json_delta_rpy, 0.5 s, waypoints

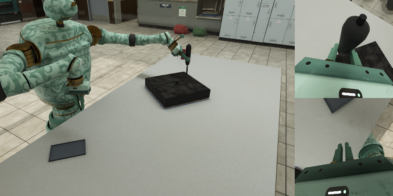R 399 -200 889, 0 0 -100, -87 -50 0, 9. L 662 546 942, 72 27 -63, 35 -94 0, 35. Base. Camera 1084 -761 1407, -43 75 -50, 87 49 0

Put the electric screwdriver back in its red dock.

{"right": {"position": {"x": 0.7, "y": 0.5, "z": -0.2}, "grip": 0.09}, "left": {"position": {"x": 0.9, "y": 0.3, "z": 8.8}, "rotation": {"roll": -0.3, "pitch": 0.5, "yaw": -0.1}, "grip": 0.23}}
